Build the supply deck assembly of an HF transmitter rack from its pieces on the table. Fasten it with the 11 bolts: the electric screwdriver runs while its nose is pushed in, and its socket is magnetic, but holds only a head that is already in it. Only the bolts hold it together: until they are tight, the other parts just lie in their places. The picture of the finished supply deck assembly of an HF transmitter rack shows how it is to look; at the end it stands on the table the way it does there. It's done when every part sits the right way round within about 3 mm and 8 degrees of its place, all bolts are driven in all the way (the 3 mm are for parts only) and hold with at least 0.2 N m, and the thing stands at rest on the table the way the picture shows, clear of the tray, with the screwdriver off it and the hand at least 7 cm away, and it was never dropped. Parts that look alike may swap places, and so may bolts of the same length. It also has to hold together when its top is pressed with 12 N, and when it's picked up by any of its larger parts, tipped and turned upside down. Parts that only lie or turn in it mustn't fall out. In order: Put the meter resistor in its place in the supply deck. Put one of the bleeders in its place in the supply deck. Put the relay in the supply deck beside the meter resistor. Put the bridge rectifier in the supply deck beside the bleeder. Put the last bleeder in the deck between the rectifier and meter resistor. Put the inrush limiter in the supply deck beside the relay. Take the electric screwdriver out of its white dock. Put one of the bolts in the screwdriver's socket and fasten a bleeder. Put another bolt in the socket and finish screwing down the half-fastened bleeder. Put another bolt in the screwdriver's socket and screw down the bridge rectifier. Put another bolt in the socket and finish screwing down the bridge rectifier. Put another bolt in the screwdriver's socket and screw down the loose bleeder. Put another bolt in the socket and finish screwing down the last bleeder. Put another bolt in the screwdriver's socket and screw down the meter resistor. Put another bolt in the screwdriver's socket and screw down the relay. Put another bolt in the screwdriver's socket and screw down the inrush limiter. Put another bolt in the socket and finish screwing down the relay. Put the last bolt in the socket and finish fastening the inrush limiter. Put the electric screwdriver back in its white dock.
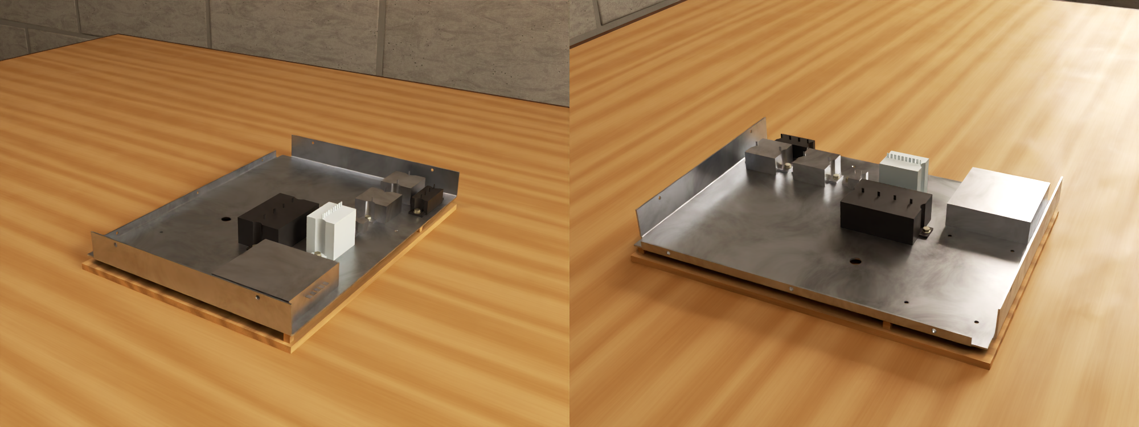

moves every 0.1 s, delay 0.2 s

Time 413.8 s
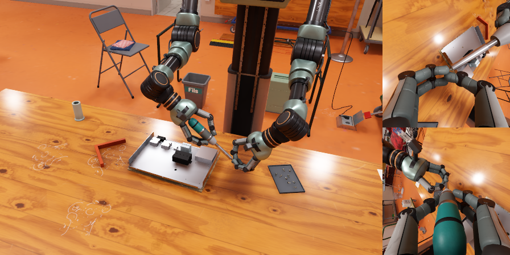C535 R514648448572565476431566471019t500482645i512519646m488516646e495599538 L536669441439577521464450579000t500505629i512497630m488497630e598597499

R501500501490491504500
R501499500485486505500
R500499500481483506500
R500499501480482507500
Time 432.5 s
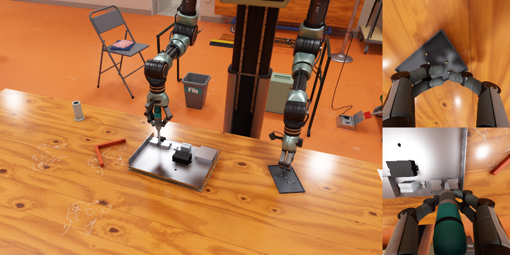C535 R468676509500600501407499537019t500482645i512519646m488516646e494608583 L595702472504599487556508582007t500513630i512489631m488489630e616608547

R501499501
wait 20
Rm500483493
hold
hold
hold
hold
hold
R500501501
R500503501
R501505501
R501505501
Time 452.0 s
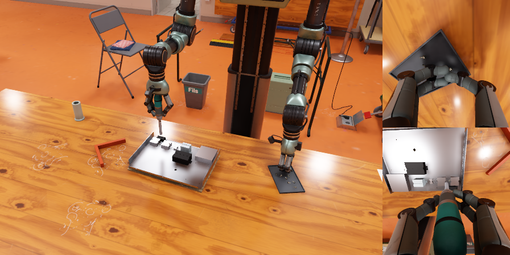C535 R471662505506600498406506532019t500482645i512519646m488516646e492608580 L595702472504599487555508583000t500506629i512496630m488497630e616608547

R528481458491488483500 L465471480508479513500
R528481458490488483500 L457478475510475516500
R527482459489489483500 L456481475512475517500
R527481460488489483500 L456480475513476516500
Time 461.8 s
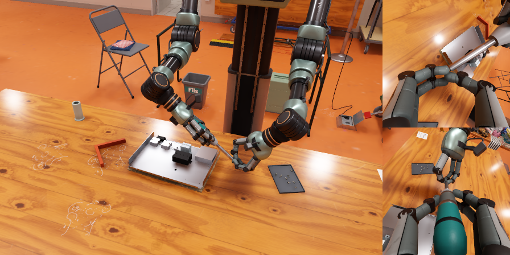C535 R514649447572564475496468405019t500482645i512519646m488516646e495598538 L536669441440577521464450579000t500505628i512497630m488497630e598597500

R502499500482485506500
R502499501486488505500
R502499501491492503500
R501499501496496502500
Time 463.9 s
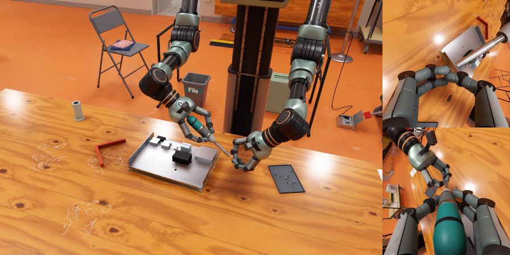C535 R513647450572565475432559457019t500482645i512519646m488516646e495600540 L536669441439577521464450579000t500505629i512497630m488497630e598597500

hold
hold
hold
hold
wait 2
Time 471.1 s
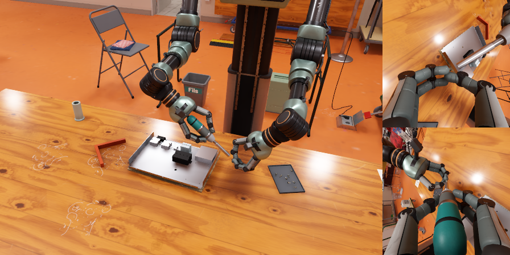C535 R513647450572565475430566471019t500482645i512519646m488516646e495600541 L536669441440577521464450579000t500505629i512497630m488497630e598597500

R503501499
R502500501
R502500501498499501500
R502500501496497501500
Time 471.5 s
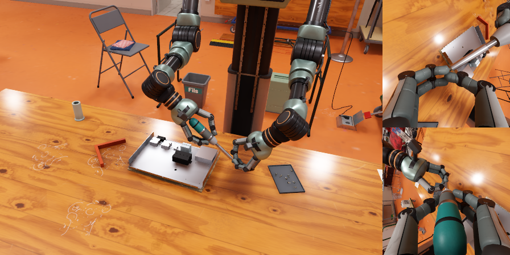C535 R515648448572565475430566471019t500482645i512519646m488516646e496599539 L536669441439577521464450579000t500505629i512497630m488497630e598597500

R501499501492493503500
R500499501488489504500
R500499500484485506500
R500499500481483507500
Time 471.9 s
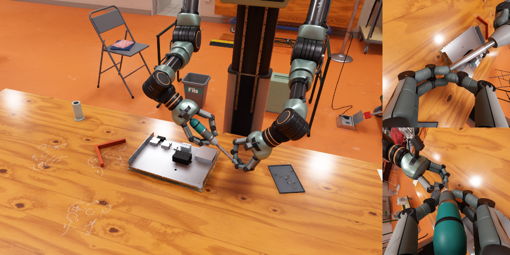C535 R515649448572565475431561460019t500482645i512519646m488516646e496599539 L536669441439577521464450579000t500505629i512497630m488497630e598597500

R501498501479482507500
R501499502479482507500
R500500502479482507500
R499500502480482507500
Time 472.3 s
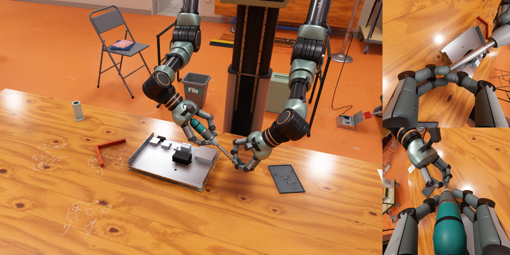C535 R515649448572565475442535426019t500482645i512519646m488516646e496599539 L536669441440577521464450579000t500505629i512497630m488497630e598597500

R499500501480482507500
R499500499480482507500
R500499499479482507500
R501498500479482507500 Lt500498499i500502499m500502499
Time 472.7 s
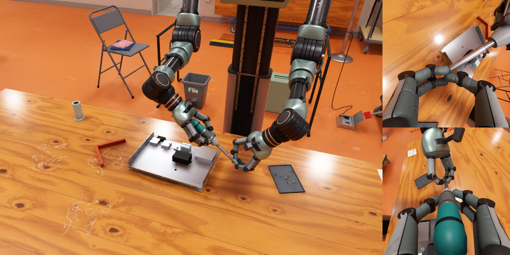C535 R514649448572565474462505407019t500482645i512519646m488516646e496599538 L536669441440577521464450579000t500505629i512496630m488497630e598597500

R501498501479482507500 Lt500499499m500501499
R501499501479482507500 Lt500498499m500502499
R501499500479482507500
R501499500480482507500
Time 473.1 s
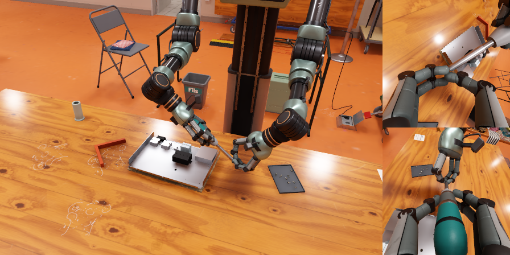C535 R515649447572564474490473404019t500482645i512519646m488516646e495599538 L536669441439577521464450579000t500505629i512496630m488497630e598597500

R500499500481483507500
R501499500483485506500
R501499501488489504500
R501498501492493503500
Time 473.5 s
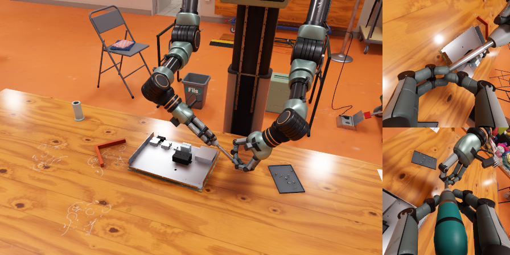C535 R515650447572564474516448416019t500482645i512519646m488516646e495598538 L536669441439577521464450579000t500505629i512496630m488497630e598597500

hold
hold
hold
hold
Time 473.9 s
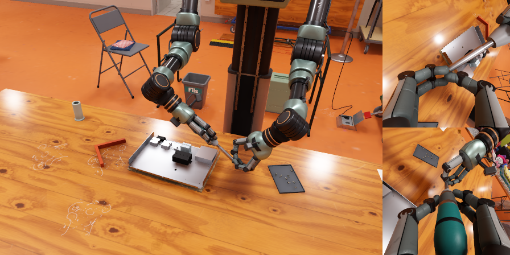C535 R515649447572564474523443421019t500482645i512519646m488516646e495598538 L536669441439577521464450579000t500505629i512496630m488497630e598597500

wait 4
Lt500499499
hold
Li500501499
Lm500501500
Li500501500
hold
R500499502506506497500
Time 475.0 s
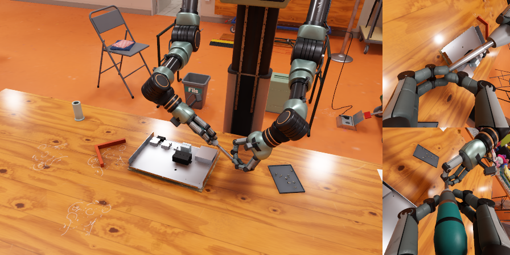C535 R515649447572564474523443421019t500482645i512519646m488516646e495598538 L536669441439577521464450579000t500505629i512496630m488497630e598597500

R500498503520518493500
R499497503532529489500
R499496503536533487500
R498495504537533487500 Lt500499500
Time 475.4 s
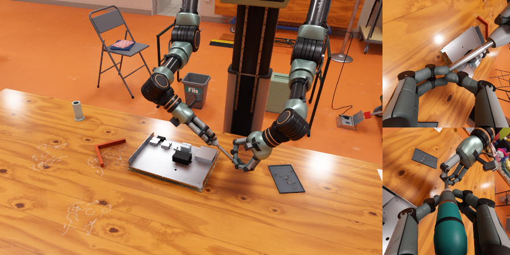C535 R514649447572564474504459409019t500482645i512519646m488516646e495599538 L536669441439577521464450579000t500506629i512496630m488497630e598597500

R498494504536532487500
R497494503537533487500
R497494503537533487500
R498494504537533487500 Lm500500499
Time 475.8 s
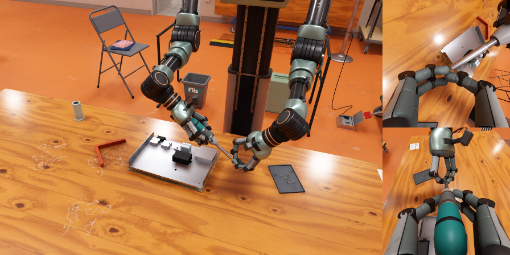C535 R514648448572564474456514412019t500482645i512519646m488516646e495599539 L536669441439577521464450579000t500506629i512497630m488497631e598597500

R499497508537533487500
R500499509530526490500
R500499506516514495500 Lm500501500
hold
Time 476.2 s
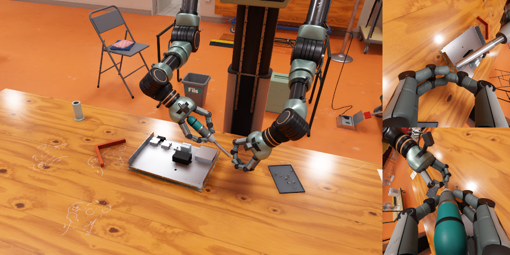C535 R513647450572565474432557454019t500482645i512519646m488516646e495600541 L536669441440577521464450579000t500505629i512497630m488496630e598597500

hold
hold
hold
hold
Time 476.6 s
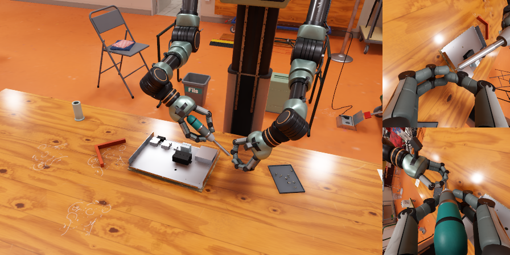C535 R513647451572565475430566471019t500482645i512519646m488516646e495600542 L536669441440577521464450579000t500505629i512497630m488496631e598597500

hold
hold
hold
hold
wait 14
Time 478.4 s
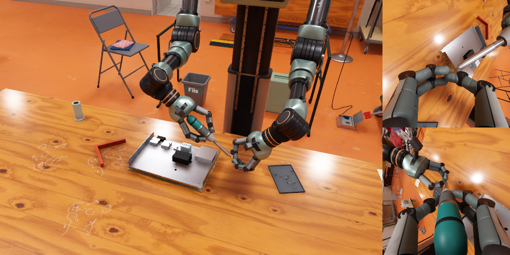C535 R513647451572565475430566471019t500482645i512519646m488516646e495600542 L536669441440577521464450579000t500505629i512497630m488496631e598597500

hold
hold
hold
hold
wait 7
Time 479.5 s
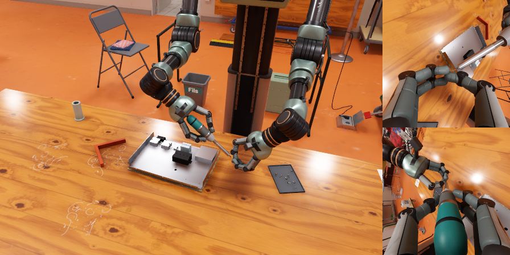C535 R513647451572565475430566471019t500482645i512519646m488516646e495600542 L536669441440577521464450579000t500505629i512497630m488496631e598597500

hold
hold
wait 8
Rm500484494
hold
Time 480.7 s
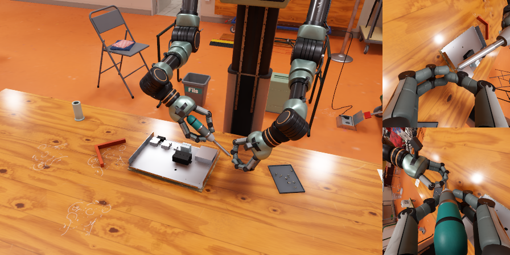C535 R513647451572565475430566471019t500482645i512519646m488516646e495600542 L536669441440577521464450579000t500505629i512497630m488496631e598597500

hold
Rm500483493
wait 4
R498499504501501501500 L503501502497503500500t500501500i500499500m500500499
R495500509503502502500 L508503503493509500500t500504500i500496500m500497500
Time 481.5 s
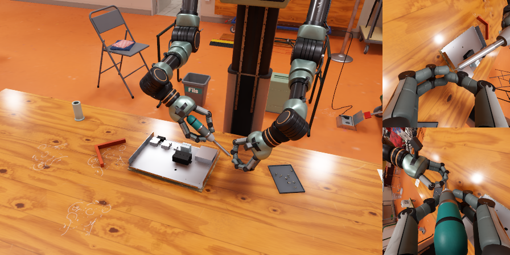C535 R513647451572565475430566471019t500482645i512519646m488517646e495600542 L536669441440577521464450579000t500505629i512497630m488496631e598597500

R490502516504503504500 L513506504488515500500t500506500i500493500m500494500
R486503521505504505500 L517508504483520499500t500506500i500493500m500493500
R483504525507505506500 L521510505480525499500
R482505528508506508500 L522510505480527499500
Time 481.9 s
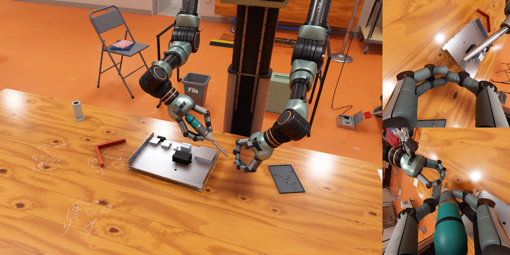C535 R509648455568569475427564477019t500482645i512519646m488517646e495603547 L540671442443580520477461589000t500510629i512493630m488492630e600599502

R481506530508506509500 L521511504480528499500
R480506531508506509500 L522512505481529499500
R480506530508506508500 L521510505482528498500i500499500
R481506529508506508500 L521511505483528498500
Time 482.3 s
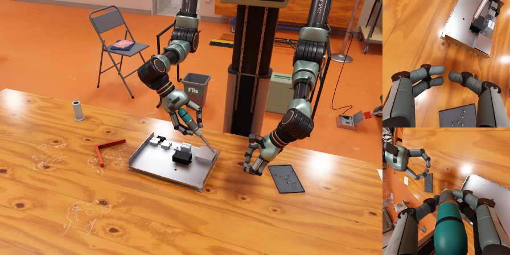C535 R502651465559578478419558489019t500482645i512519646m488517646e494605554 L548675443450585517511486598007t500512629i512489630m488489630e603600505

R480506529508506509500 L521511504483530498500
R480506529507506509500 L521511505484530497500
R480506530507506509500 L521510505485531497500
R480506531507506510500 L521511505486531497500
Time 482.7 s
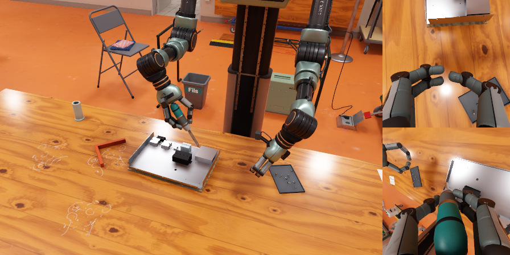C535 R493654478547587483412548503019t500482645i512519646m488516646e492607563 L557681444459590514551509586007t500513629i512488630m488489630e606602508

R480506529506506510500 L520510504487531497500
R480506529506506510500 L521511504487532497500
R480506530506506510500 L522511504488533496500
R480507530506506510500 L522511505489533496500
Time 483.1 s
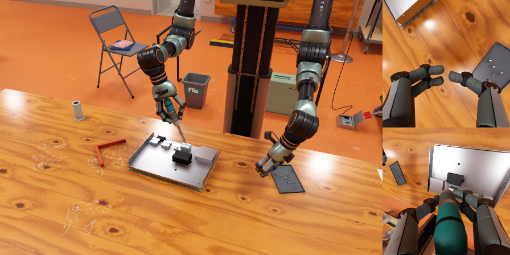C535 R483658492531594488407532516019t500482645i512519646m488516646e490608575 L567686446470595511586522546007t500513629i512488630m488489630e609604512

R480507529505506509500 L521511505490532496500
R480506530505506510500 L521512505491532496500
R480506530505506510500 L520511504492533496500
R480506530505506510500 L521511505492534495500
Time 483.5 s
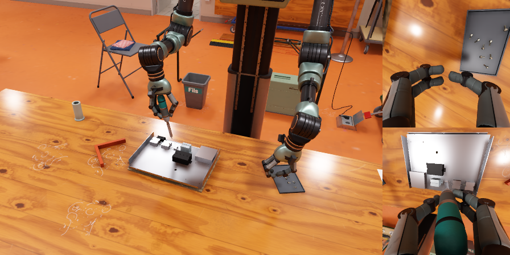C535 R474661504517598494405518527019t500482645i512519646m488516646e487607585 L576692448480598508598520497007t500513629i512488630m488489630e611605514

R482507527504505509500 L521510504493533495500
R484509525503504508500 L520510504494532495500
R489512517502503506500 L520510503495531495500
R495516508 L519511504495531495500
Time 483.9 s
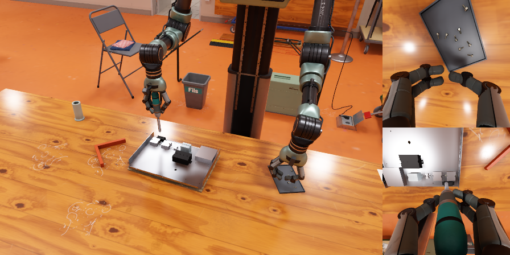C535 R465665517503600500407502535019t500482645i512519646m488516646e485605594 L585696449490599505585511449007t500513629i512488630m488489630e613606516

R500515502500500501500 L516509504497526495500
R502510500 L512506503498520496500
R501506500 L508503501498513498500
R500505501 L506502502499508499500
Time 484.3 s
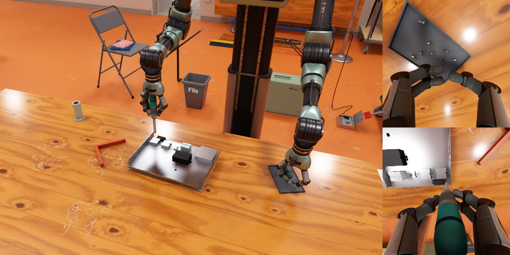C535 R463671520499600501407498537019t500482645i512519646m488516646e487605595 L593701450499600502558503419007t500513629i512488630m488489630e614606517

R500503502 L504501501499504499500
hold
hold
L500499501500500500500
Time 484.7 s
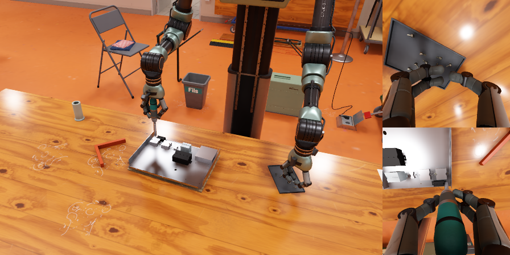C535 R463674520498600501407498537019t500482645i512519646m488516646e487605595 L595702451500600501549500413007t500513629i512488630m488489630e615606518

hold
hold
hold
hold
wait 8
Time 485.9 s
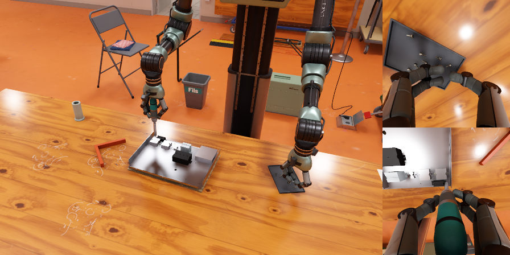C535 R463674520498600501407498537019t500482645i512519646m488516646e487605595 L595702451501600501549500413007t500513629i512488630m488489630e615606518

hold
hold
hold
hold
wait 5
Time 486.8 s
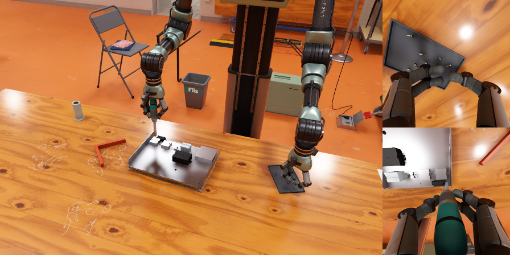C535 R463674520498600501407498537019t500482645i512519646m488516646e487605595 L595702451501600501549500413007t500513629i512488630m488489630e615606518

hold
hold
hold
R501499501
R502500501
